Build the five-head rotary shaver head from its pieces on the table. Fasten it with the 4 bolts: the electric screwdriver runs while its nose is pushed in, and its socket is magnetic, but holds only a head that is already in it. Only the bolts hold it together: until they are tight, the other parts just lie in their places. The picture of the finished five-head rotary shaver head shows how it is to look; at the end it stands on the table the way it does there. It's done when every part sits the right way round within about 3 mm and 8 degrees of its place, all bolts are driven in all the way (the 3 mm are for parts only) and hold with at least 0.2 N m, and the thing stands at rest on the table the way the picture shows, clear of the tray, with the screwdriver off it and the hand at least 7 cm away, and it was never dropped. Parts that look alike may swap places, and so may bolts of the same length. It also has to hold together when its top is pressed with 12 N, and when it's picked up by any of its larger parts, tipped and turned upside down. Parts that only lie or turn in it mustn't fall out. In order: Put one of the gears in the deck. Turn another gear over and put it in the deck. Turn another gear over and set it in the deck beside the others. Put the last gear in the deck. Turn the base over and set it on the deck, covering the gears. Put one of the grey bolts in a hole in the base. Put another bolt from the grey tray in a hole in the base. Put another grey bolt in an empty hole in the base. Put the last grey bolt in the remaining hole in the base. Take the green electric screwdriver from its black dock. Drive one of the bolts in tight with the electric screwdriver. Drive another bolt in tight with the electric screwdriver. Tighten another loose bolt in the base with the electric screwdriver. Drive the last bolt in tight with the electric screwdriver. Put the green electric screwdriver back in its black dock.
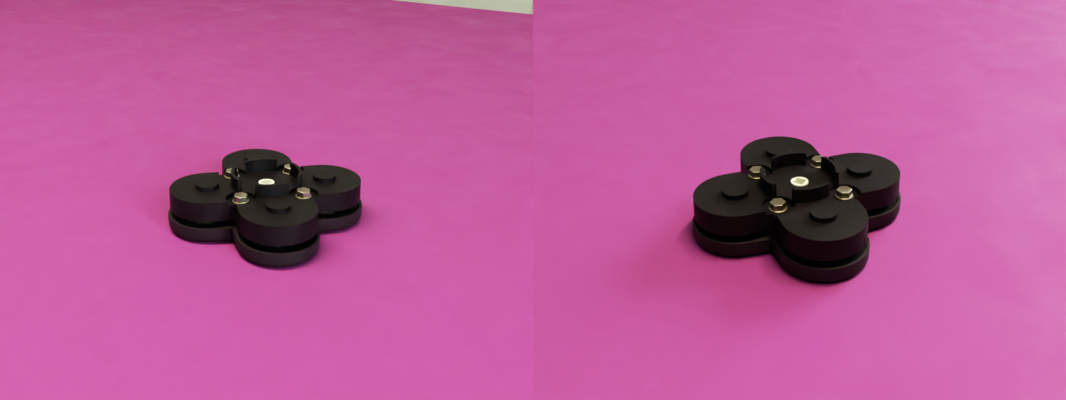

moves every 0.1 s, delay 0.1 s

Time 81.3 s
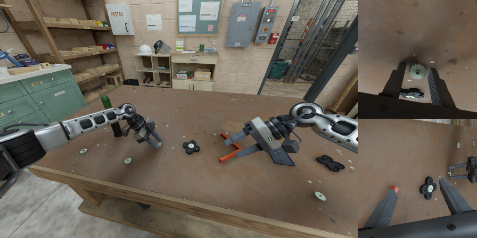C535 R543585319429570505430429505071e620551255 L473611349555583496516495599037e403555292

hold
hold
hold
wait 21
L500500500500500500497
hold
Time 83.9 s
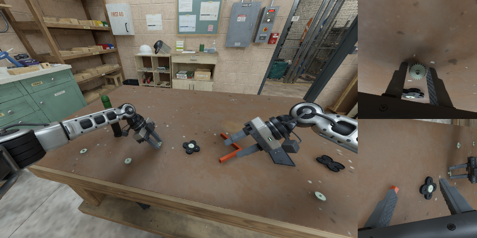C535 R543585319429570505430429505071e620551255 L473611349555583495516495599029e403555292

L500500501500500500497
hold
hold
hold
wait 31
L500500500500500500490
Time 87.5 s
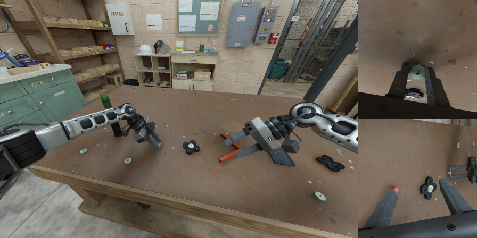C535 R543585319429570505430429505071e620551254 L473611349555583495516495599027e403555292

L500500500500500500490
L500499500500500500490
L499498500
L499495500
L499492500
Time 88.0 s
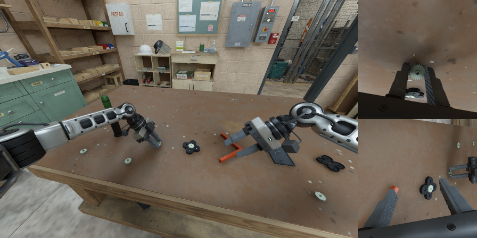C535 R543585319429570505430429505071e620551254 L473611349555583496516495599026e403555292

L499492500
L498494500
L499496500
hold
hold
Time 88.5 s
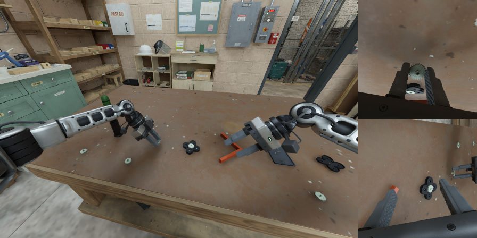C535 R543585319429570505430429505071e620551254 L472608349555583496516495599026e402553292

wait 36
L500499500
R501500499 L501497500501500501500
R501499499 L506494500502502504500
L516493499503504508500
R501499500 L528493499505507511500
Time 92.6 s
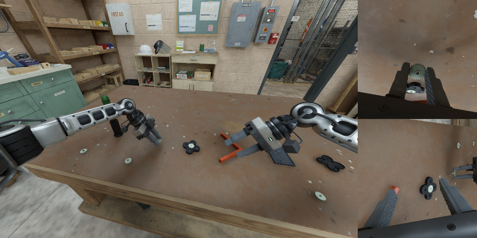C535 R544585318429570505430429505071e620551254 L475606349550586496519493598026e404551294

L539495499506509514500e535483521
L544496498506509516500
L545496498506510517500
L542498498505510516500
L538500498504508515500
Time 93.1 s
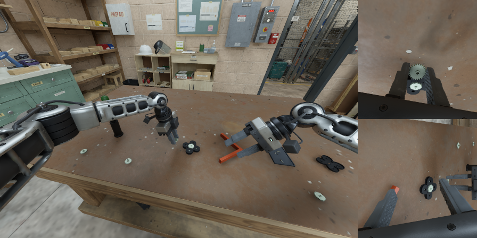C535 R544585318429570505430429505071e620551254 L497604349524597499538492592026e428544304

L530503498503506511500
L518507499502504507500
L508509500501503503500
L502508500
L500505500
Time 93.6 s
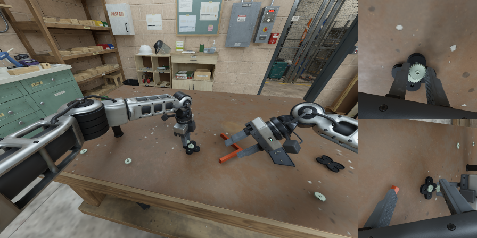C535 R544585318429570505430429505071e620551254 L506607348512599500546494589026e442543306

hold
hold
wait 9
L500501500
L499502500
L499504500500499499500
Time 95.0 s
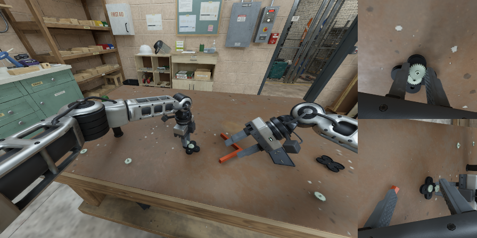C535 R544585318429570505430429505071e620551254 L506608348512599500545494589026e441544306

L499504500
L499503500
hold
L498501500
L498501500500500502500
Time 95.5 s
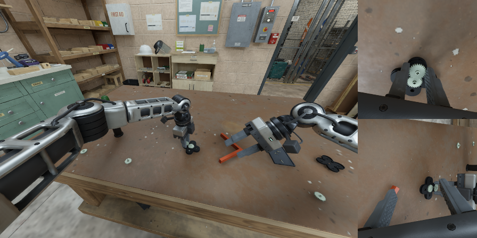C535 R544585318429570505430429505071e620551254 L505609348513599500545494589026e440545306

L499501500501500503500
L500500500503500505500
L500500500504500507500
L501501500504500509500
L502501500504500508500
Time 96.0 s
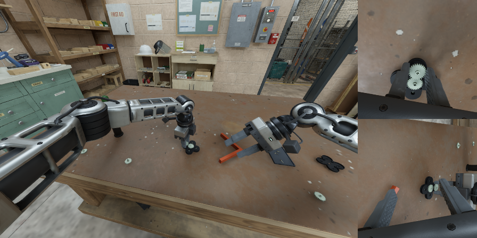C535 R544585318429570505430429505071e620551254 L505610348503600505545494589026e444543306

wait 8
L500501500
L500502500
hold
L500502500
L500502500500500500515
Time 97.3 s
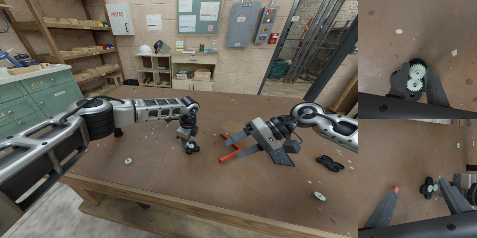C535 R544585318429570505430429505071e620551254 L505610348499600507545494589026e446543306

L500502500500500500507
hold
hold
L500498500
L500495500
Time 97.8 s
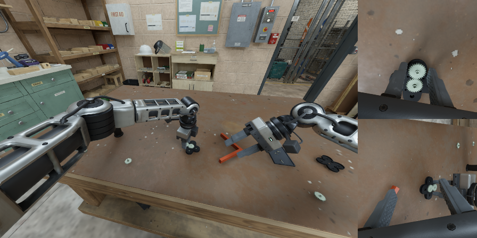C535 R544585318429570505430429505071e620551254 L505610348499600507545494589033e446543306

L500490500
L500486500
L500485500
L500489500
L501493500
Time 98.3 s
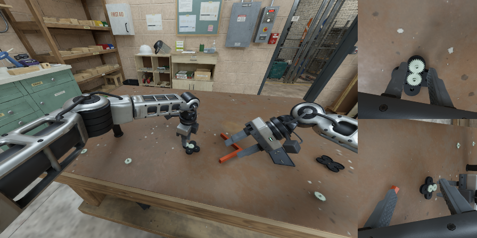C535 R544585318429570505430429505071e620551254 L505605348499600507545494589033e445540306

hold
hold
hold
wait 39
L499500500500500500503
L495499499
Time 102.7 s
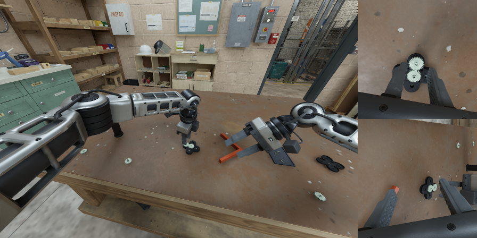C535 R544585318429570505430429505071e620551254 L505603348499600507545494589033e445539306

L489498496500500500497
L478497492499500500500
L467497489499500500494
L460497487498500500500
L456496487
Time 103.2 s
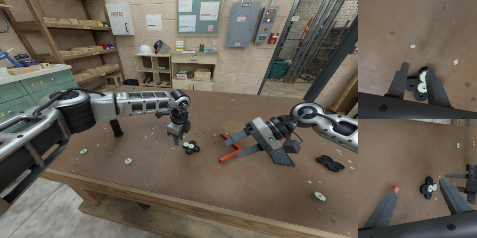C535 R544585318429570505430429505071e620551254 L492602344499600506545495589028e430538305

L455496487498500500500
L456495486498499500496
L457495485
L457495485498500500500
L456496486
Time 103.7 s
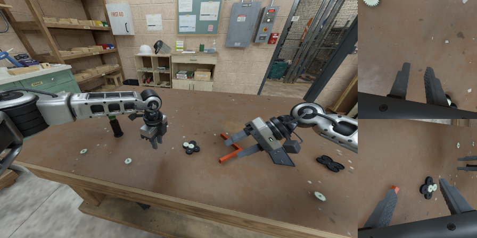C535 R544585318429570505430429505071e620551254 L469600336500600504545497589024e407536297

L456496487498500500497
L456497486
L456497485498499500500
L461500487e473497476
Re500501501 L469503490498500500500
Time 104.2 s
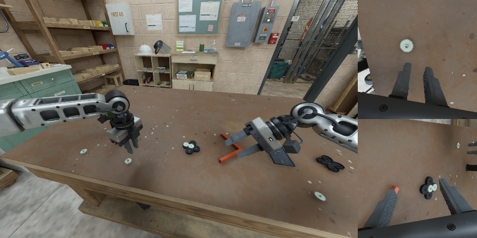C535 R544585318429570505430429505071e620551254 L446599328500600501544499590021e389536284

L480507494e488501488
Re500503501 L490508497499500501503
L497505500e499498499
L499504500500500500495
L500499501
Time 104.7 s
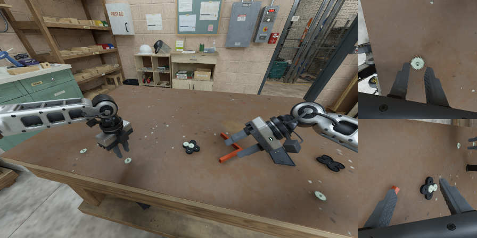C535 R544585318429570505430429504071e620551254 L441601327500600500544500590019e386536280

hold
hold
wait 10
L501504499
L501508498
L502514498
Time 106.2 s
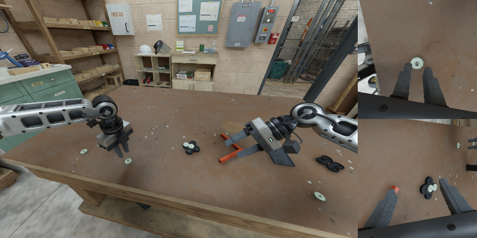C535 R544585318429570505430429505071e620551254 L441602326500600500544500590020e386536280

L503517499500500500503
L504517499
L503514499500500500494
L501511499
L501507500
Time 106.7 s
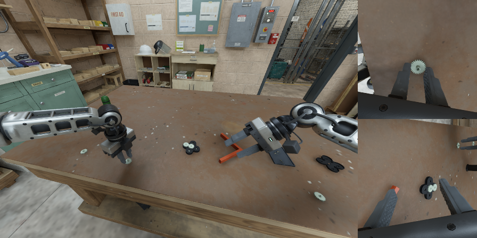C535 R544585318429570505430429505071e620551254 L442610326500600500545500590015e387539282

L500504500
L500502500
hold
L500500500500500500485
hold
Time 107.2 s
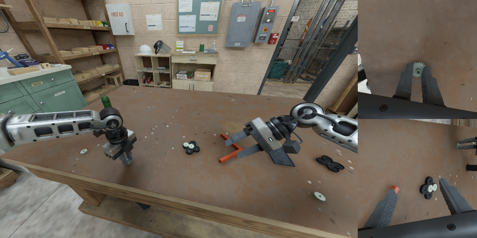C535 R544585318429570505430429505071e620551254 L442612326500600500544500590015e387540282

hold
hold
hold
L500497500
L501492500
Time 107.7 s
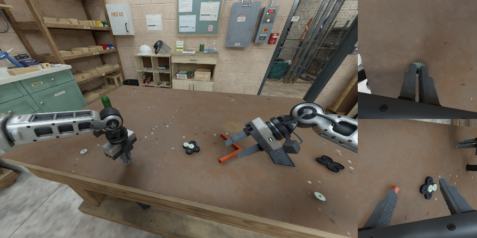C535 R544585318429570505430429505071e620551254 L442612326500600500545500590006e387540282

L501486500
L500483500
L500485500
L500489500
L500494500
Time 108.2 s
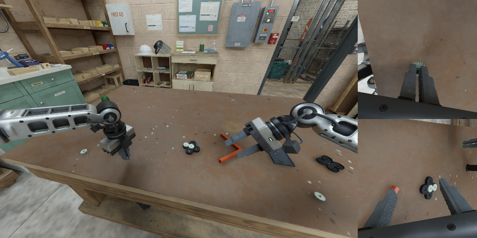C535 R544585318429570505430429505071e620551254 L443605326500600500545500590006e387537281

hold
hold
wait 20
R499500500500500501497 L501500500500500499500
R494499500499501504500 L507498499500500496500
R487499500497503509493 L514496498499501491500
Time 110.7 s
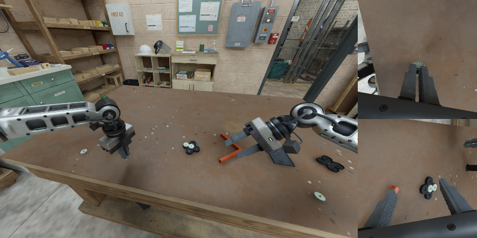C535 R543585318428570505431428505068e620551254 L443604326501600500544499590006e387537281

R477497500494505517500 L524493496499502483500
R470496501492506523492 L532490495499502477500
R466495500491507527500 L537488494498502474500
R466493500490506528492 L539486495498502472500
R466493500489505528500 L539486496499502471500
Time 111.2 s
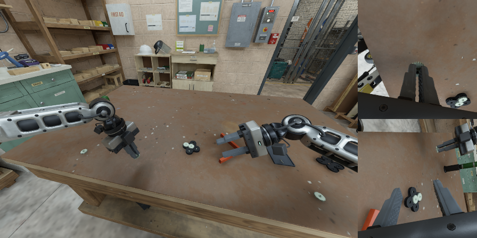C535 R529583318408540506462410521044e617561254 L458599323536593497545485588006e384541277

R467493500490504527496 L539486496500503471500e497511494
R468494499491502523500 L540486494500503471500
R471495500494501517500 L540486494500502471500
R477497501496501509500 L539486495499501471500
R486498501498501504500 L538484496500501471500
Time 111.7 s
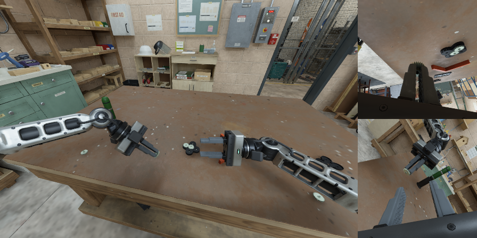C535 R513581318400502507501407537040e608576256 L479592321578562494535464586006e384551275

R493499500 L537483495500501471500
L536484495500501472500e511533502
L534484495501501473500
L530485496501500475500
L521488497500500481500
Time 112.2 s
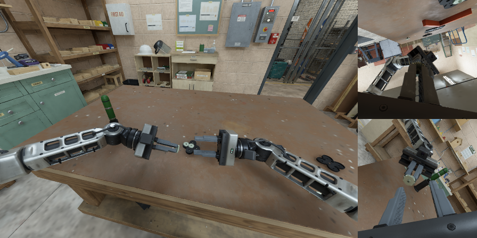C535 R510579318400500507503408538040e607576256 L499582318598516493515450585006e391566276

L513493499500500488500
L506496500500500494500
L502499500
hold
hold
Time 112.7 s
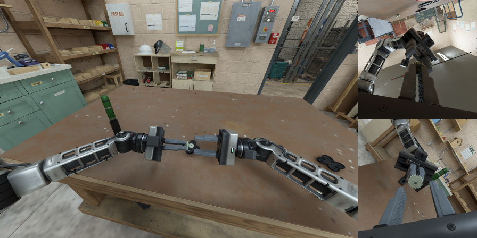C535 R510579318400500507503408538040e607576256 L504579318600500493506449586006e394572275

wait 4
R499500500
R497501500
R494501501
R491501501
R490500501
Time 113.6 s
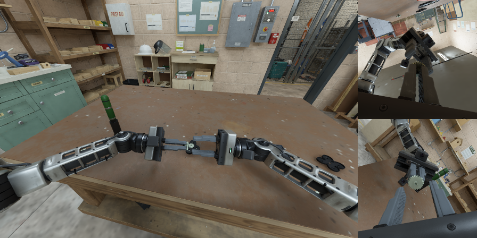C535 R508579319400500507503408538040e606577257 L503579318600501493506449586006e394572275

R490501501500500501500
R492501501
R494501500
R496500500500501500500
hold
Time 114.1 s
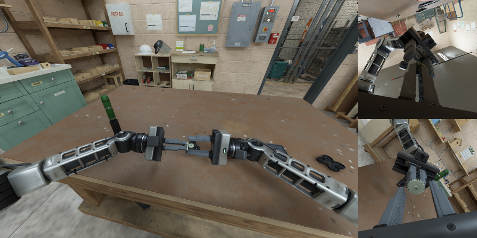C535 R504579319400499508504408538040e604578259 L503579318600501493506449586006e394572275

R499501500
R500501500500500500460
R500500500
hold
hold
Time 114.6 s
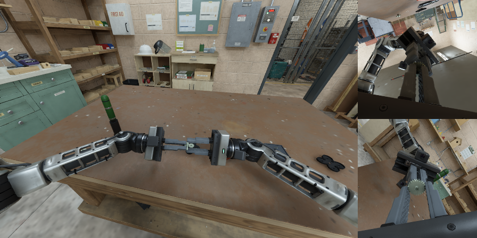C535 R504579319400499508504408538027e604578259 L503579318600500493506449585006e394572275

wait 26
L500501500500500500515
L500501500500500500509
hold
hold
R501501500500500499500 L498499500
